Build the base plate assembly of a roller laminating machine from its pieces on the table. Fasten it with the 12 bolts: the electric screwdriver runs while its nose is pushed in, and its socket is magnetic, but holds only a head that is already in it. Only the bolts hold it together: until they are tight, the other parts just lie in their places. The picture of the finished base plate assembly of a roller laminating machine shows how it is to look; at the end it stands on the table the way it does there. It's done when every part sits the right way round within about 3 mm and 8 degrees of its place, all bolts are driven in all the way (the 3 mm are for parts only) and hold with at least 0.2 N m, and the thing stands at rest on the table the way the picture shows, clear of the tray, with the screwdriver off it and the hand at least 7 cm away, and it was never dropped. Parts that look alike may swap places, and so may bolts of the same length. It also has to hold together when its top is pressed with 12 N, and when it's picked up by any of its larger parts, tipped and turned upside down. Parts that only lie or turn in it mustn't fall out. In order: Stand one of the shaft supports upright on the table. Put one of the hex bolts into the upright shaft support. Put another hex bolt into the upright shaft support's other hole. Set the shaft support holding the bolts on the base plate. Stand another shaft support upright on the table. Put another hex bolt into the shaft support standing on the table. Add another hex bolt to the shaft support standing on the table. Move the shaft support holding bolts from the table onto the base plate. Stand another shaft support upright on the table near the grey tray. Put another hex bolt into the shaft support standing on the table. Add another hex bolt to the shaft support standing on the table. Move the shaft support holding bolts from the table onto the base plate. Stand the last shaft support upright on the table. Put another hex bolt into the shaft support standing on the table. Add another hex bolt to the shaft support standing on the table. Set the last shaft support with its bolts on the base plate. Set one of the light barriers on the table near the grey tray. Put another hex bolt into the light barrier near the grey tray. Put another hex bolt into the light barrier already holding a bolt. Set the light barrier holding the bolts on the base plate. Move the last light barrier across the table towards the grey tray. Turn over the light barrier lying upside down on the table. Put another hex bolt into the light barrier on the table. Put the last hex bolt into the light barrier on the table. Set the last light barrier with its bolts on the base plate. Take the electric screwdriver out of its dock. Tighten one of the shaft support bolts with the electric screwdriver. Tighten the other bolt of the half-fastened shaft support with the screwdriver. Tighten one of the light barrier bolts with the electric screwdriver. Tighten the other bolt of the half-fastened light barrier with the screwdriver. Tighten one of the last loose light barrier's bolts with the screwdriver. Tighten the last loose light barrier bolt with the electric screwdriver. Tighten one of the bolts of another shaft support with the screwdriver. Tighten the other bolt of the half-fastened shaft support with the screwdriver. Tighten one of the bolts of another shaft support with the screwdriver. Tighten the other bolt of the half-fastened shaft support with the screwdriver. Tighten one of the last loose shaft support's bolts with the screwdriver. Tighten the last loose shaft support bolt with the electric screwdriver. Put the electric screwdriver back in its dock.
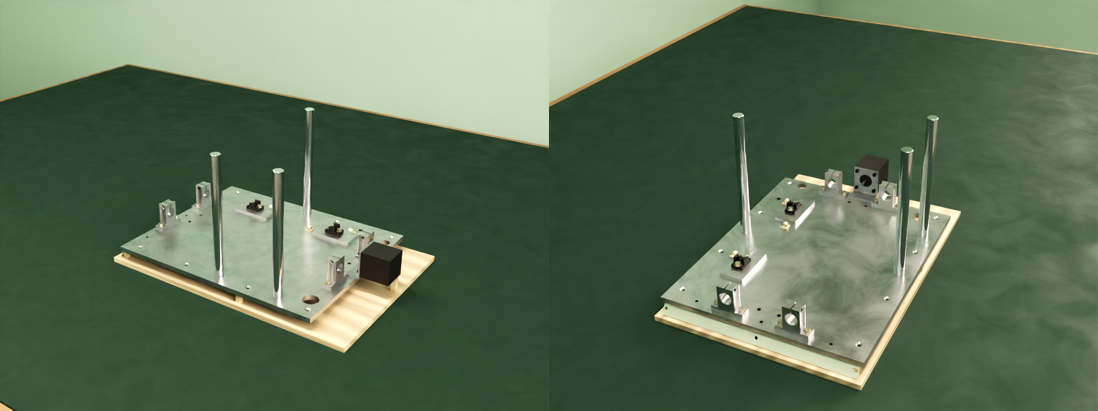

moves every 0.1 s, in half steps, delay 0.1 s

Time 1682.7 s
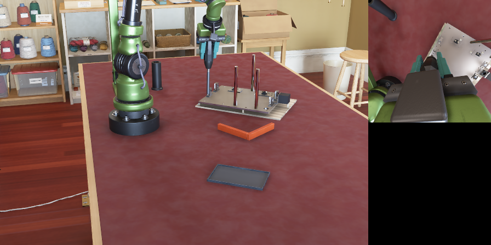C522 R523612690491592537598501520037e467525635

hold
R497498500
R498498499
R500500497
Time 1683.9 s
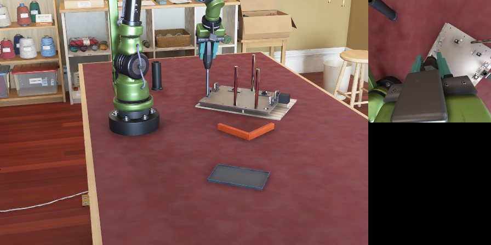C522 R522612690491592538598501520037e466525634

hold
hold
R501500498
R503500500
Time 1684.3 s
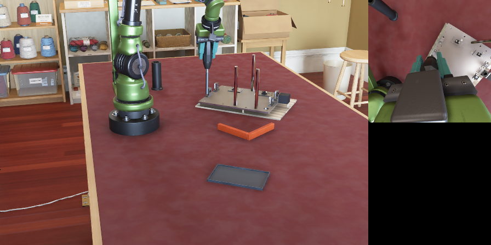C522 R522612690491592538598501521037e466525634

R503500500
hold
hold
hold
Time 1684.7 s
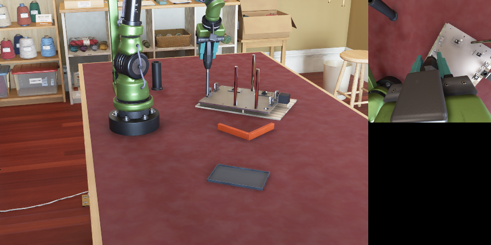C522 R522612690491592538598501521037e466525634

hold
hold
hold
hold
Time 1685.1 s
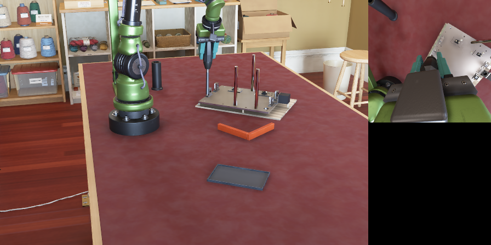C522 R522612690491592538598501521037e466525634

hold
hold
hold
hold
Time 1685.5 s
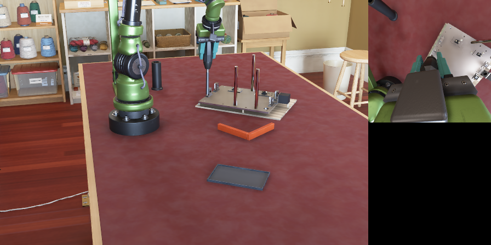C522 R522612690491592538598501521037e466525634

hold
hold
hold
hold
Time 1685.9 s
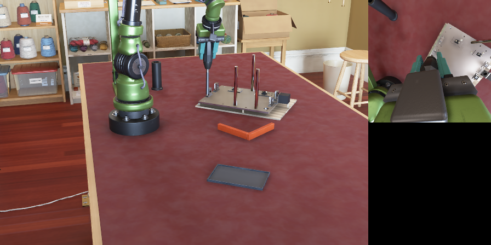C522 R522612690491592538598501521037e466525634

hold
hold
hold
hold
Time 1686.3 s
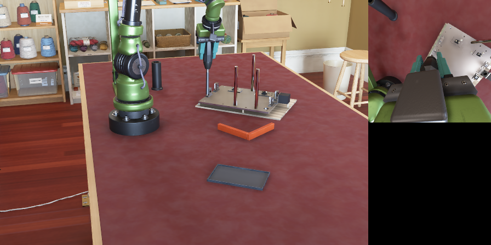C522 R522612690491592538598501521037e466525634

hold
hold
hold
hold
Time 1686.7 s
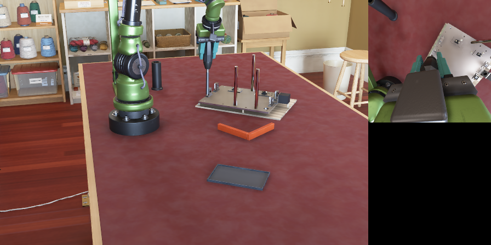C522 R522612690491592538598501521037e466525634

R500502500
hold
hold
hold
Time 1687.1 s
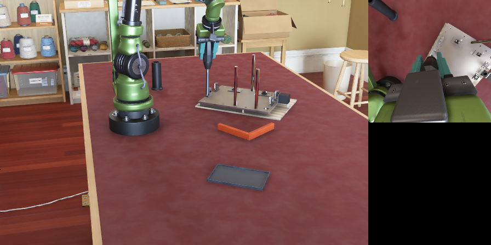C522 R522612690491592538598501520037e466525634

hold
hold
hold
hold
